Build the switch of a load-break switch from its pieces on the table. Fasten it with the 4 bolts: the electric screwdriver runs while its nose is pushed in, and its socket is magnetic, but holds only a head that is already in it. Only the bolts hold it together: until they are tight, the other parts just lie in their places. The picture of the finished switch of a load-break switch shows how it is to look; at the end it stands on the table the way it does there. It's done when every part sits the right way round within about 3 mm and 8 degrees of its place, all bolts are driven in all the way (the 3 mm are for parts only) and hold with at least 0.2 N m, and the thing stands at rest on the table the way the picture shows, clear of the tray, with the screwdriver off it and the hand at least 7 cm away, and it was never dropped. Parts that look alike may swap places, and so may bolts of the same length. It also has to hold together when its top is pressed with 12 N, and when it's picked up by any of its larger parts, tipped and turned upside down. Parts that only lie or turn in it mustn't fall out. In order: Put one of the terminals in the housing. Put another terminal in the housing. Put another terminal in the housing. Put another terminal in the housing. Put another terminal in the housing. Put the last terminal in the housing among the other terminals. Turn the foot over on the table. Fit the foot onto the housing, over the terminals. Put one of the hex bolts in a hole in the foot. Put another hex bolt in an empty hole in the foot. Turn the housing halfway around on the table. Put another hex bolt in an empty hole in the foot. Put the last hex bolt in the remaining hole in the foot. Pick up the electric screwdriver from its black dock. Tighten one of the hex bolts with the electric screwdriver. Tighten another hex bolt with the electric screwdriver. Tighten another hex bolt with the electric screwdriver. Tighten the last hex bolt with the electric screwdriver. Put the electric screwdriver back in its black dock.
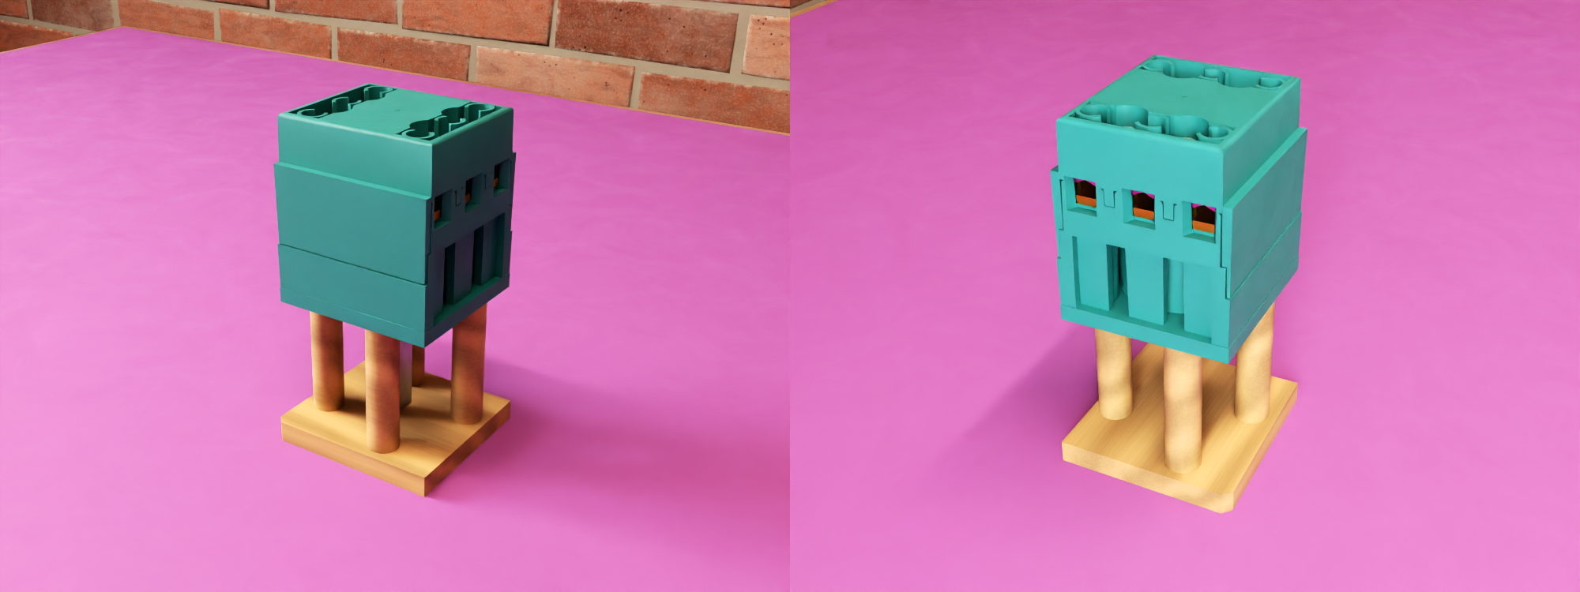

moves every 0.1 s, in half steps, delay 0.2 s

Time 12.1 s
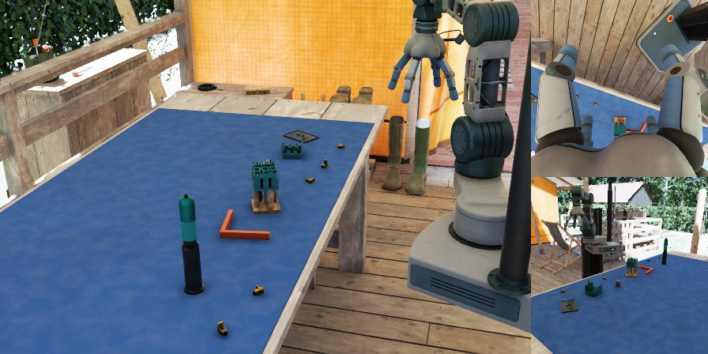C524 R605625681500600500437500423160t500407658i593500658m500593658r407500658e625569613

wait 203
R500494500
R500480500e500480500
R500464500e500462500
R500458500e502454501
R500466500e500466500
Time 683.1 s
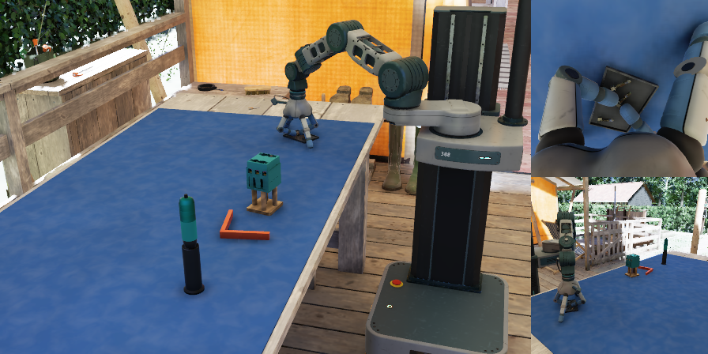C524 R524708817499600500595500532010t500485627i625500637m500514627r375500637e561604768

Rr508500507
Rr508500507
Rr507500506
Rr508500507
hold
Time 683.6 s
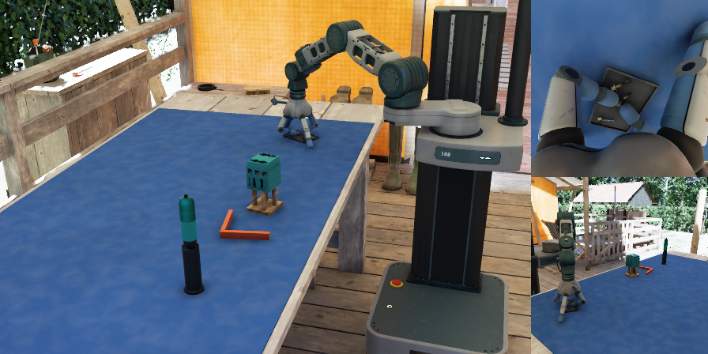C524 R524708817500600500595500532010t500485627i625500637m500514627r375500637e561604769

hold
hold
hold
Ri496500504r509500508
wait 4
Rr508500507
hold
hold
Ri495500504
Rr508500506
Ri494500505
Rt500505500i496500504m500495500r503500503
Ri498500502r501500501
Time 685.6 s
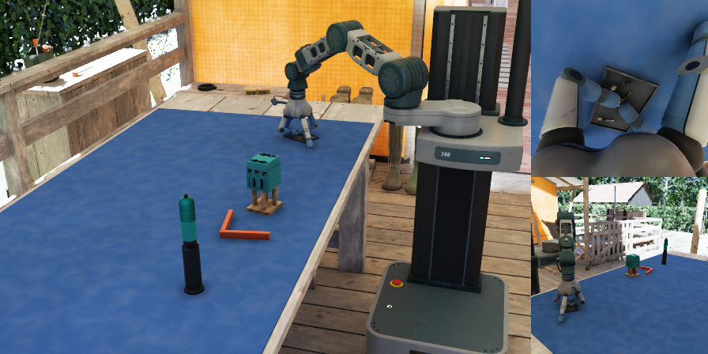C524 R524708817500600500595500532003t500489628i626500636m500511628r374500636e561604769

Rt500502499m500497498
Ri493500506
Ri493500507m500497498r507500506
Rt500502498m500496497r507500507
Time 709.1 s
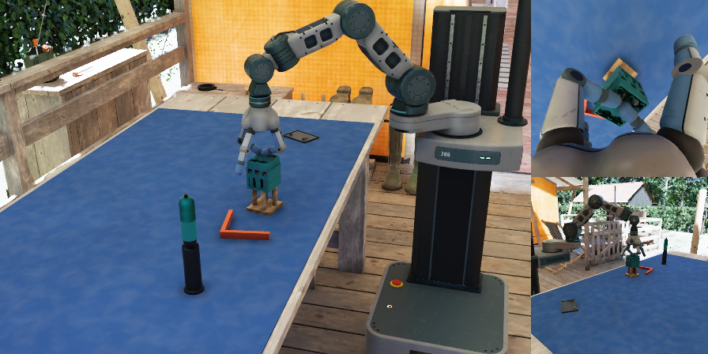C524 R493670673500600500583500444003t500489628i608500650m500511628r393500651e558577690

hold
Ri498500501
hold
R500500500
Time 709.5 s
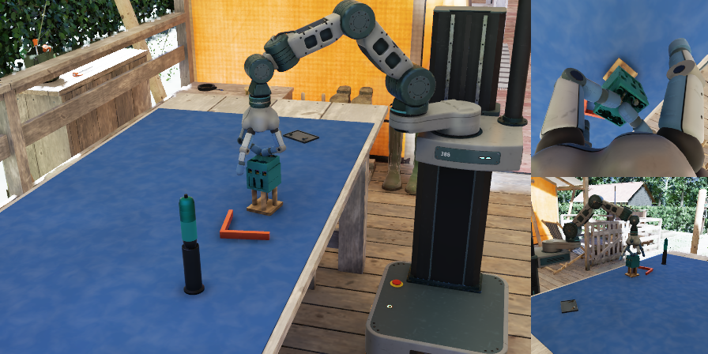C524 R493670673500600500583500444003t500489628i603500653m500511628r397500653e558577690

R500498500
R500496500t500503497
R499496497497500501500
R499496497496500502500
R500498500t500503498
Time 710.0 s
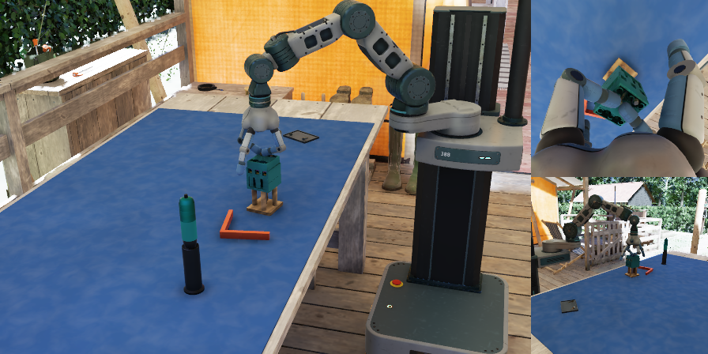C524 R493670673500600500583500444003t500489628i602500653m500511628r397500653e558577690

Rm500495496
hold
hold
hold
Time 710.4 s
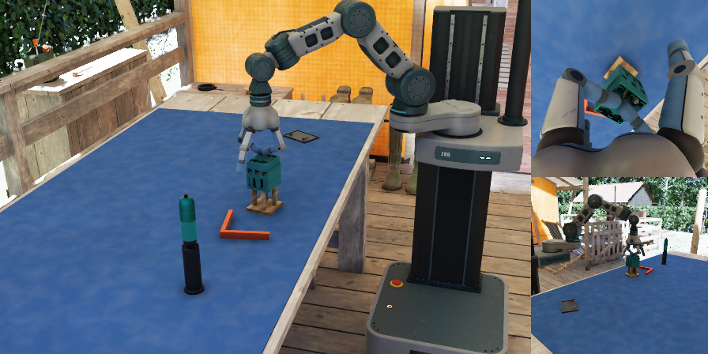C524 R493670673499600499583500444003t500490628i602500653m500512629r397500653e558577691

R500498500499500502500t500503497i499500501m500494494r502500501
R498498499495500504500t500504497i497500501m500493494r503500502
R498496499490500508500i496500502r504500502
R498494499482500512500
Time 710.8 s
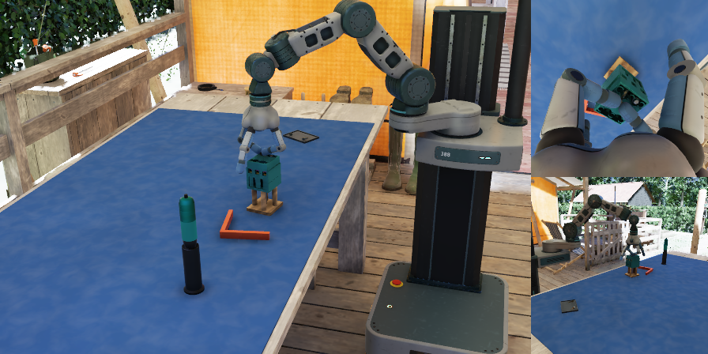C524 R493670673498600498583500444003t500490628i602500654m500512629r397500653e558576691

R500492500477500516500r503500501
R501492503473500518500i499500501
R501492503471500519500
R502494504471500519500
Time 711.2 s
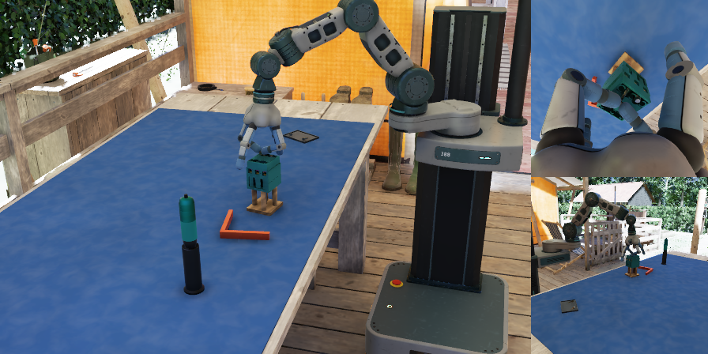C524 R493669672491599488583501444003t500490628i598500655m500511629r402500655e562573695

R504494505472500517500i499500500
R504494505476500515500
R502496504482500512500
R503502502490500508500
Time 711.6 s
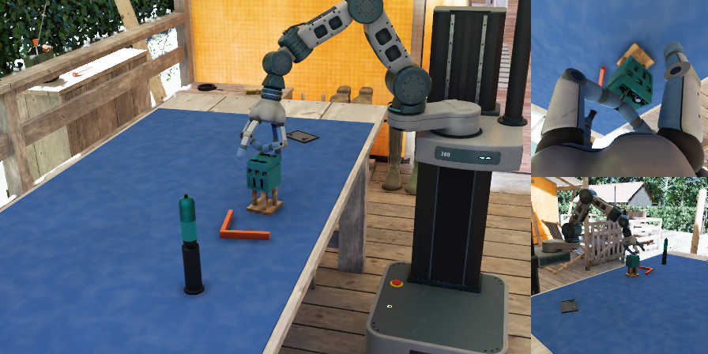C524 R493667672478592469583501444003t500490628i598500656m500511629r403500656e566569703

R503504502
R504504505497500501500
R506504506
R506504506
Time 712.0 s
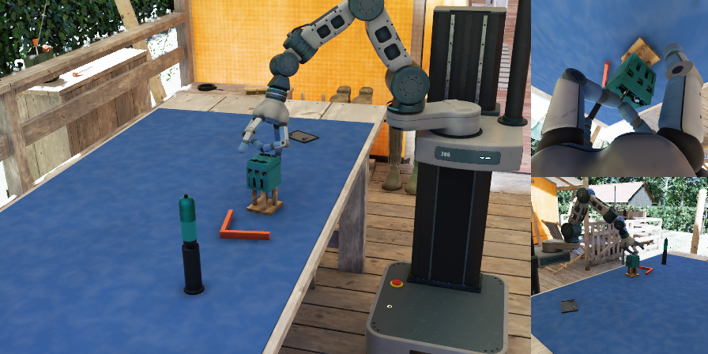C524 R493667673473588461583501444003t500490628i597500656m500511629r403500656e568568706

R502502504
R502500504
R501500503
hold
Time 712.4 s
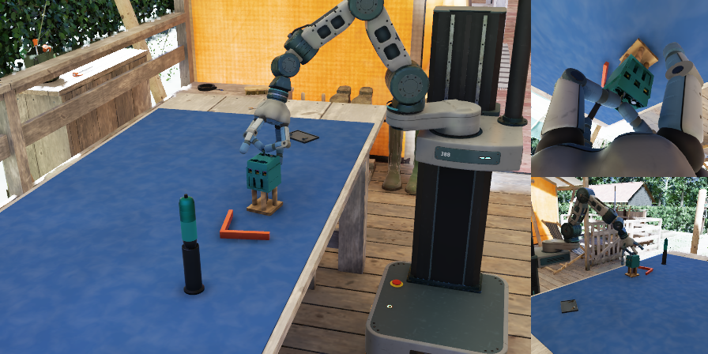C524 R494668674473588460583500444003t500490628i597500656m500511628r403500656e568568707

R500500500
hold
hold
hold
